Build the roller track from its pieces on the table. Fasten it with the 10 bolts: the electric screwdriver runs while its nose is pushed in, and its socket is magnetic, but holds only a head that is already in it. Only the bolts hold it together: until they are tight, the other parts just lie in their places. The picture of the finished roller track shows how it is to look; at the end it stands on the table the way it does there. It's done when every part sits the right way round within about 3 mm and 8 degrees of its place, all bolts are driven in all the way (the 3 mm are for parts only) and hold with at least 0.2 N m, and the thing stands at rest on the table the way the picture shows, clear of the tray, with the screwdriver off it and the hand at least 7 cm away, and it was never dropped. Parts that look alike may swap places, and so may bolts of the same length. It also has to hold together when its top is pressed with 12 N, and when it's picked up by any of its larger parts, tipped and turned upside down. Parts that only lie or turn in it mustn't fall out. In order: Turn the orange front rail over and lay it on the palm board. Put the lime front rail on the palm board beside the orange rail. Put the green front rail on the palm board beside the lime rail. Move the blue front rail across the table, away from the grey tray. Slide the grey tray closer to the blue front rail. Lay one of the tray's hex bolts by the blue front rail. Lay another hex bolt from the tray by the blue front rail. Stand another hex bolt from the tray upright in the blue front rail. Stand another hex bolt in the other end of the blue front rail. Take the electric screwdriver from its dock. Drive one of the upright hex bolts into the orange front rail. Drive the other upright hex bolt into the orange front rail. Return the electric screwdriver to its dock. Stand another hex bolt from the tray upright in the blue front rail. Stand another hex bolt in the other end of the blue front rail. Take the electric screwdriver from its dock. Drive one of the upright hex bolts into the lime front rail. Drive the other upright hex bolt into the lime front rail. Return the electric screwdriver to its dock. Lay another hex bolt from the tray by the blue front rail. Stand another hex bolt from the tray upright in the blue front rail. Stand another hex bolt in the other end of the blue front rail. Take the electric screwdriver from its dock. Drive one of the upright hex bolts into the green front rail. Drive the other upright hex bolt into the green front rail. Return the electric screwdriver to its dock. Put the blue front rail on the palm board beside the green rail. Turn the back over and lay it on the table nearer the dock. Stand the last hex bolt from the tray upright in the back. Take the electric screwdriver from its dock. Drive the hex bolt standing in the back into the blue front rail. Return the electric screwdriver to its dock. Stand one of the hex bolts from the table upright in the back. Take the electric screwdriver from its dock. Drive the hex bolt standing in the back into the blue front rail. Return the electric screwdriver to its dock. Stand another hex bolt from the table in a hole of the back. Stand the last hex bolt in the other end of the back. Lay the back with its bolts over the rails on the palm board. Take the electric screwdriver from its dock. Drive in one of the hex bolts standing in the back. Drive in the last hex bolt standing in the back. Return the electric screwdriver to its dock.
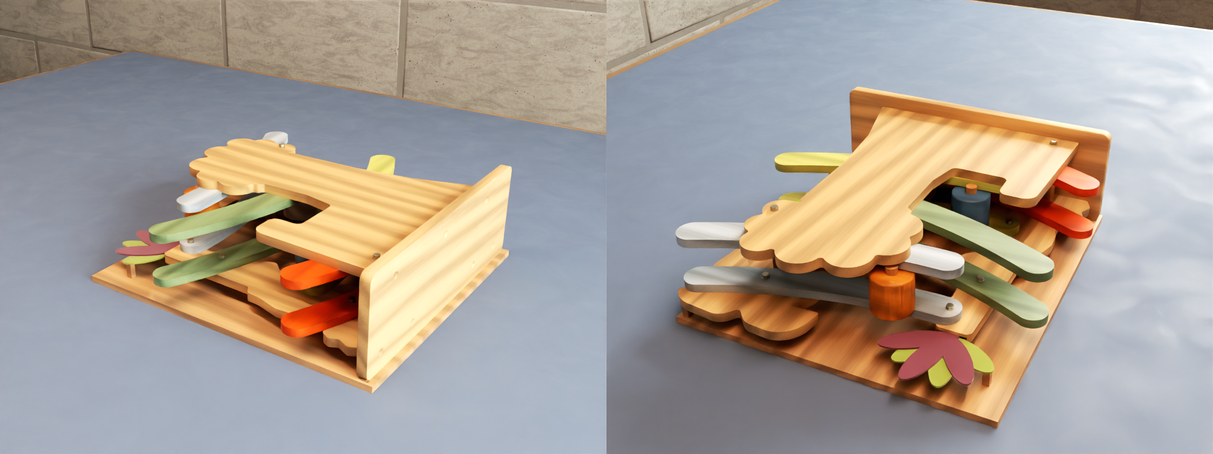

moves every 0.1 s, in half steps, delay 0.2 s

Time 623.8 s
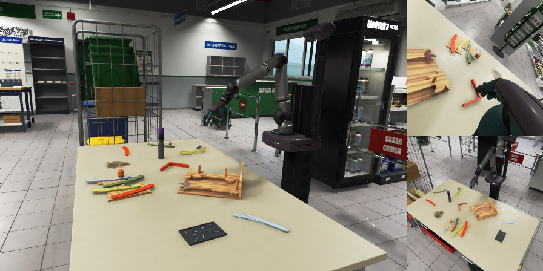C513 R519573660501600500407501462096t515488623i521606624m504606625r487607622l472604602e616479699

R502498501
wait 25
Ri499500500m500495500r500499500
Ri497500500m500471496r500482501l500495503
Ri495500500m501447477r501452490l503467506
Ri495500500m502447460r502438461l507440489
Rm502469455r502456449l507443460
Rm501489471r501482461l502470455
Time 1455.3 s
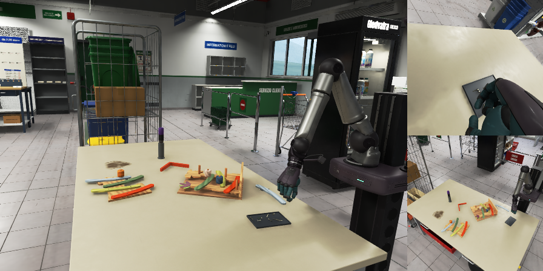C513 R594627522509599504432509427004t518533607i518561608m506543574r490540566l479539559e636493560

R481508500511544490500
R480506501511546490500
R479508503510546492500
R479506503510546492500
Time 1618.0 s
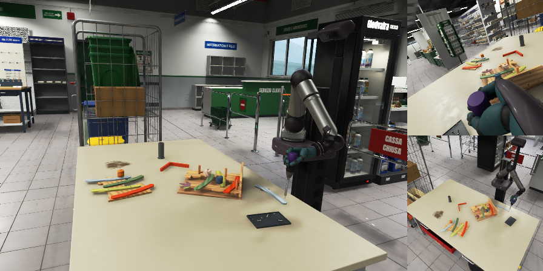C513 R595591537444551435422491561001t517542622i523558624m506558624r490544556l478542551e620504605

hold
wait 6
Rt499507498
hold
Rt499507497
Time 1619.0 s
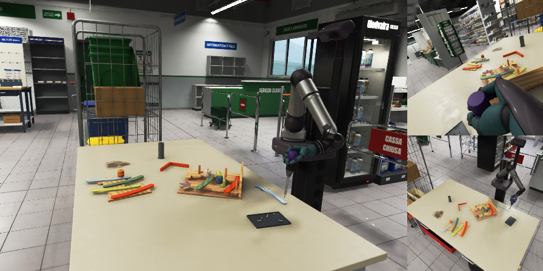C513 R594590536444551435422491561001t517542622i523558624m506558624r490544556l478542551e620503606

Rt499508497
hold
hold
hold
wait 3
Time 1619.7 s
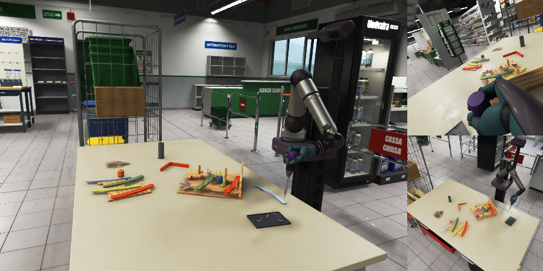C513 R594590536444551435422491561001t517542622i523558624m506558624r490544556l478542551e620503606

hold
hold
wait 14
Ri500497500
hold
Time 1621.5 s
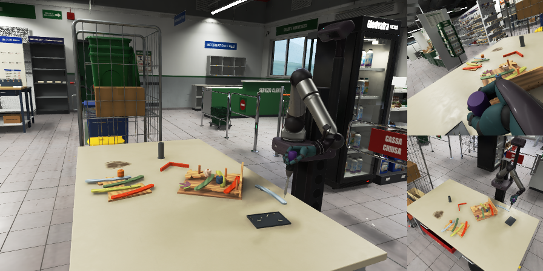C513 R594590536444551435422491561001t517542622i523558624m506558624r490544556l478542551e620503606

hold
Ri499496499m500497499
hold
hold
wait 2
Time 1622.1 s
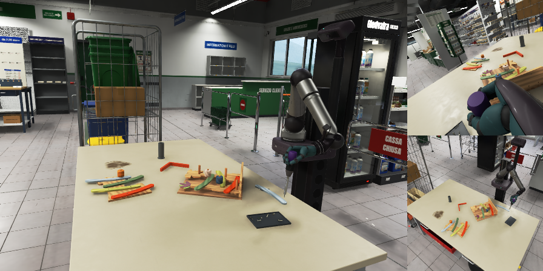C513 R594590536444551435422491561002t517542622i523559625m507558624r490544556l478542551e620503606

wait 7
Ri499495498
hold
hold
Rt500508497i500497499
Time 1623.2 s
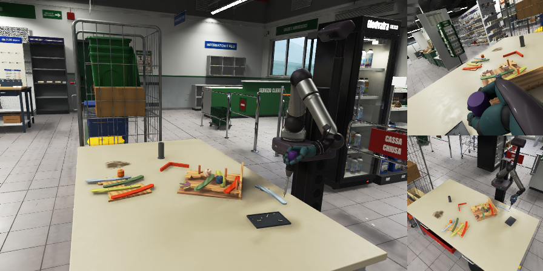C513 R594590536444551435422491561001t517542622i523558624m507558624r490544556l478542551e620503606

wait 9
Rm499497498
hold
hold
hold
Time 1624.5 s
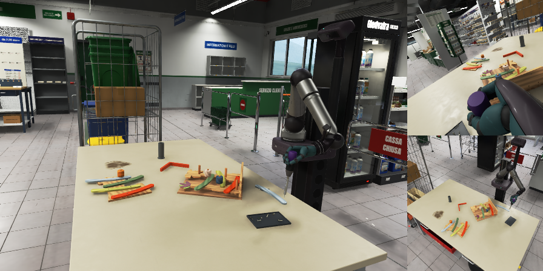C513 R594590536444551435422491561001t517542622i524558624m506558624r490544556l478542551e620503606

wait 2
R498492503
R494486501
R482470502499502502500
R465456503499506504500
R441442506499512509500
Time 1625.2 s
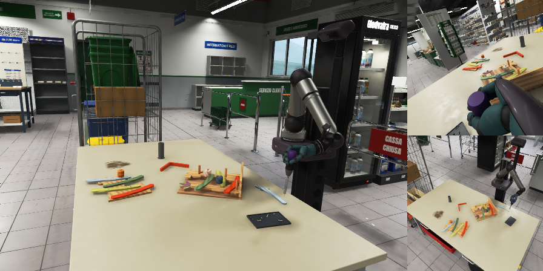C513 R593588536443551435422491561001t517542622i524558624m506558624r490544556l478542551e619503607

R421438508500518514500
R407436513500526519500
R400440521497532522500
R395448532496536521500
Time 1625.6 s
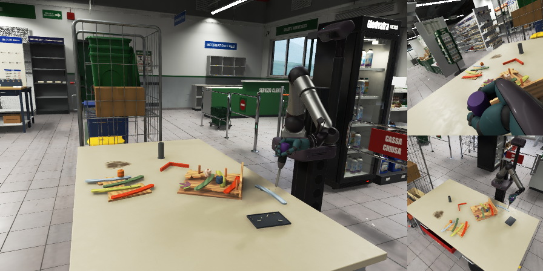C513 R581578537434547441429486569001t517542622i524558624m506558624r490544556l478542551e618500611

R393456540492538519500
R393464547490538512500
R394474555488538507500
R398488564488538500500
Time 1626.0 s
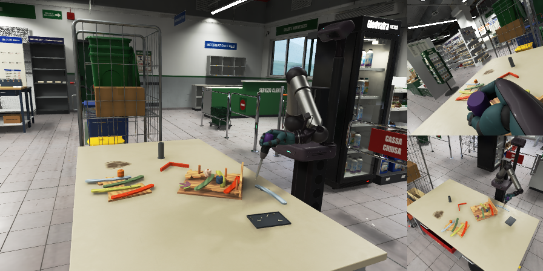C513 R562570544418537456447482583001t517542622i524558624m506558624r490544556l478542551e614502610

R402500569488538492500
R409514572487538487500
R417528572488536482500
R430540566490532479500
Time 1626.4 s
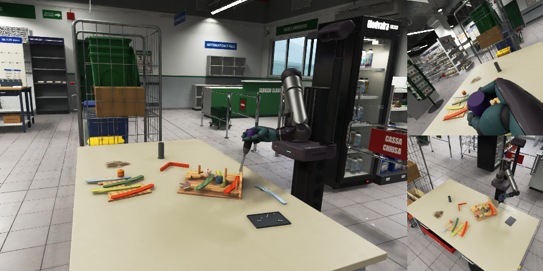C513 R544570555411536473467489594001t517542622i524558624m506558624r490544556l478542551e607503612

R443550558491528477500
R459552545493522478500
R474550533495516482500
R486542522
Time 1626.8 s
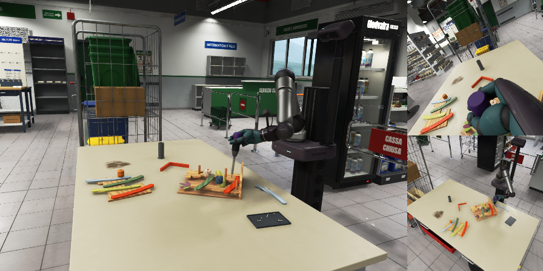C513 R533579566412546486483498599001t517542622i524558624m506558624r490544556l478542551e600505614

R496536514499504494500
R499526509
R501518506
hold
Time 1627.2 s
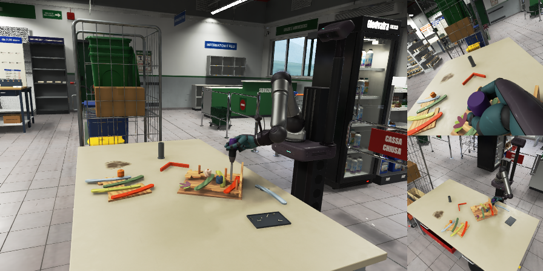C513 R531586569414550489487500599001t517542622i524558624m506558624r490544556l478542551e597507613

hold
hold
hold
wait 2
Rt500507498
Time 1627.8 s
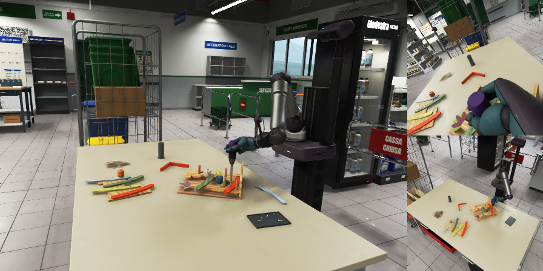C513 R531587569414550489487500599001t517542622i524558624m506558624r490544556l478542551e597508612

hold
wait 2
Rt500508497
hold
hold
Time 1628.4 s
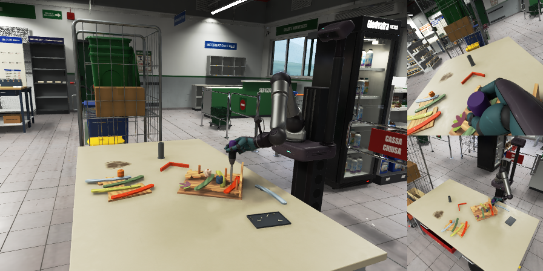C513 R531587569414550489487500599002t517542622i524558624m506558624r490544556l478542551e597508612

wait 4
R502498501
R503502499498500499500
R505506496
R508506496
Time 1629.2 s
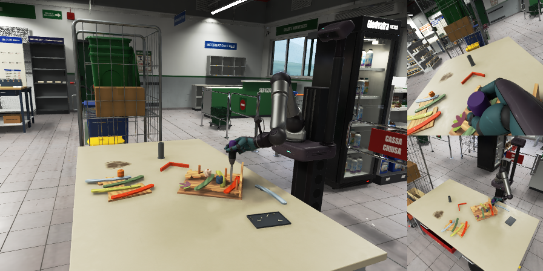C513 R531587569414550489487500599001t517542622i524558624m506558624r490544556l478542551e597508612

R507504497
R504502501
hold
hold
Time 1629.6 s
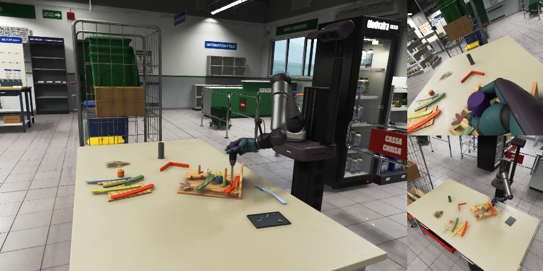C513 R532589568414550489487501599001t517542622i524558624m506558624r490544556l478542551e597509611

hold
hold
hold
hold
hold
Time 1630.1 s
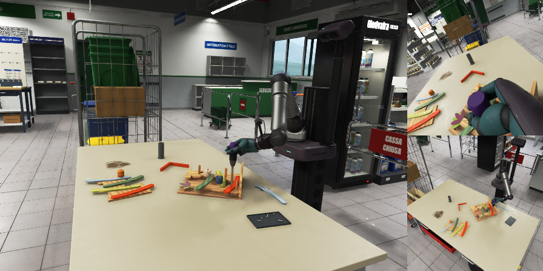C513 R532589568414550489487501599001t517542622i524558624m506558624r490544556l478542551e597509611

hold
R501498506
R499502504
R499508504
R501508503
hold
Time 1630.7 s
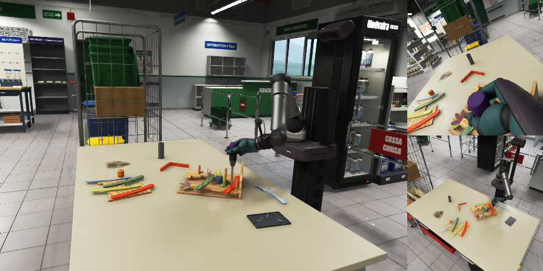C513 R531590568414550489487501599001t517542622i524558624m506558624r490544556l478542551e596509611

Ri499496499
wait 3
Rt500510496i499495499m500495498
R501500503t501518492i498491497m500492496
R501504503t501519491i498490497m499491496
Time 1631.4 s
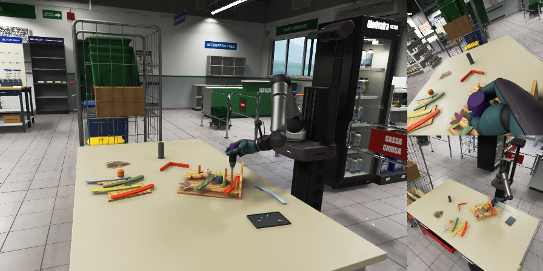C513 R532591568414550489487500599001t517542622i523558624m506558624r490544556l478542551e596510611

hold
R501502503m499492496
R502502501498500499500
R502502501
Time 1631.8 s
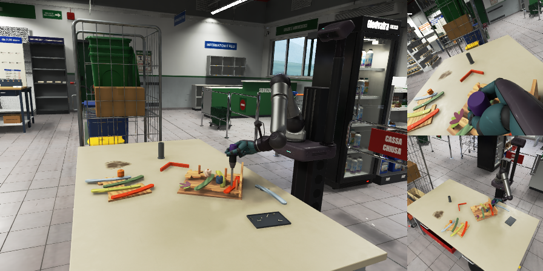C513 R531592568414550489487500599000t517544621i523558624m506557624r490544556l478542551e596510610

R502504501
hold
R501504503
R501506503
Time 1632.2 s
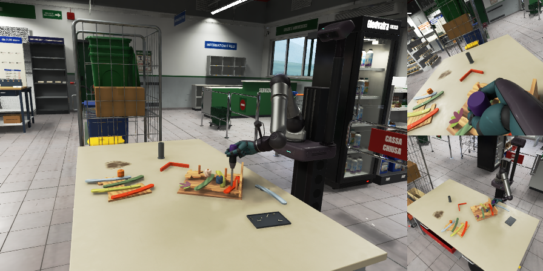C513 R532592568415551489487501599000t517543621i523557624m506557624r490544556l478542551e596511610

hold
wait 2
R501506503
Rt500517492
hold
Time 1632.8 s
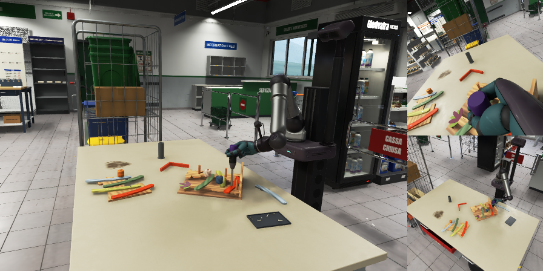C513 R532592568415551489487501599000t517543621i523557624m506557624r490544556l478542551e596511610

R502504501
hold
hold
R501506503
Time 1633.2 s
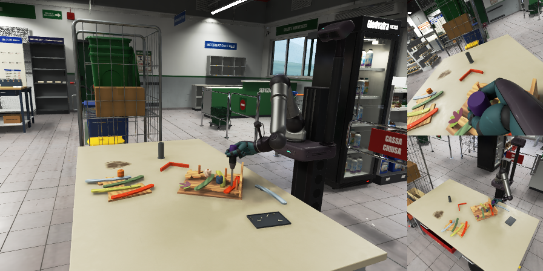C513 R531593568415551489487501599000t517543621i523557624m506557624r490544556l478542551e596511610

hold
hold
hold
hold
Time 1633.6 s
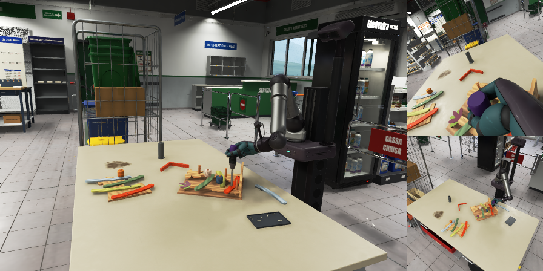C513 R531593568415551489487501599000t517543621i523557624m506557624r490544556l478542551e596511610

R502506501
hold
hold
hold
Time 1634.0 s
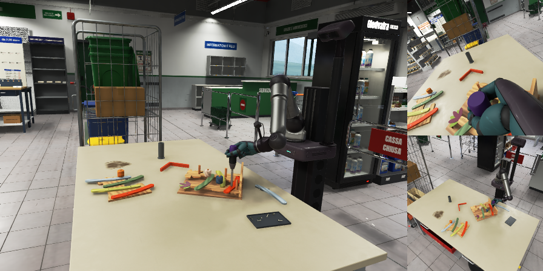C513 R531593568415551489487501599000t517543621i523557624m506557624r490544556l478542551e596511610

hold
R501506503t499517493
hold
hold
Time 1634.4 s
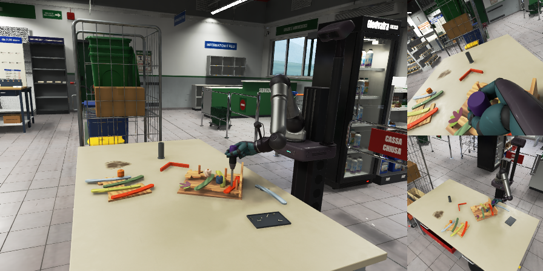C513 R532593568415551489487501599000t517543621i523557624m506557624r490544556l478542551e596511610

hold
Rt500518492
hold
R502506504
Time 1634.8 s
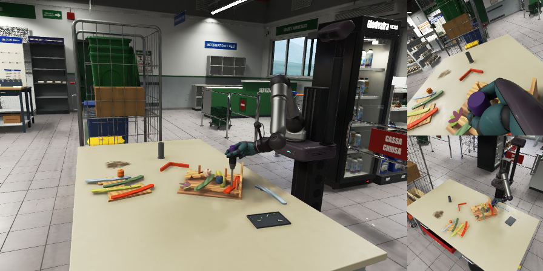C513 R531593568415551489487501599000t517543622i523557624m506557624r490544556l478542551e595511610

hold
R502506501
R502506501
hold
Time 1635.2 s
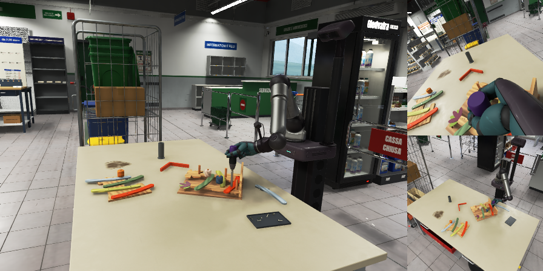C513 R532593568415551489487501599000t517543621i523557624m506557624r490544556l478542551e595511610

hold
R501506503
Rt499517493
R501506503
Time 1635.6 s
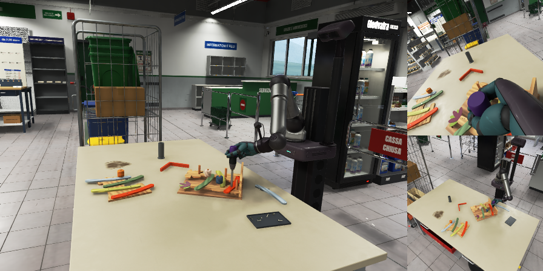C513 R532593568415551489487501599000t517543622i523557624m506557624r490544556l478542551e595511610

hold
hold
Rt499518492
R501506503
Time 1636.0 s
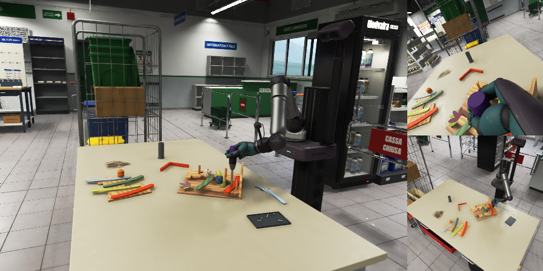C513 R531594568415551489487501599000t517543622i523557624m506557624r490544556l478542551e595511610

hold
Rt499517492
R501506503
hold
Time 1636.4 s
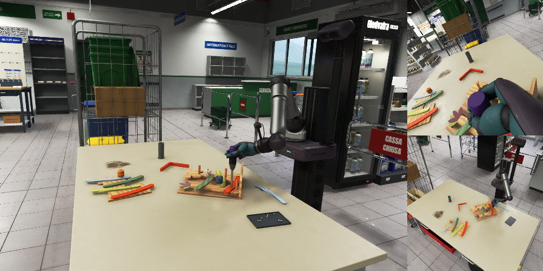C513 R531594568415551489487501599000t516543622i523557624m506557624r490544556l478542551e595511610

Rt499517493
R502506501
hold
hold
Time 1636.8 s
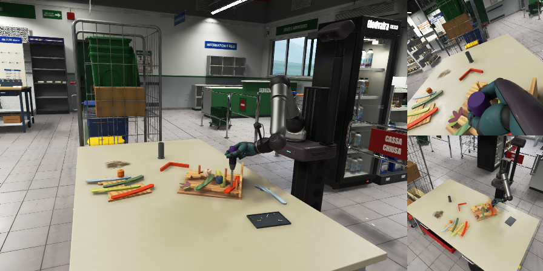C513 R531594568415551489487501599000t516543622i523557624m506557624r490544556l478542551e595512610

R502506504
hold
Ri499492497
R501506503
